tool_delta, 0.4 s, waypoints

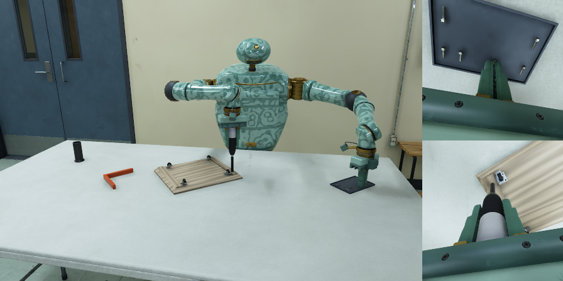R 79 424 1287, 0 100 0, -98 0 -19, 31. L 581 563 1163, 0 100 -1, 86 1 50, 2. Base. Camera 578, -1 30 95, 100 2 0

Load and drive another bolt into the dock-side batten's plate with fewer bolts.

R500500503501500500469 L500500501500500500498
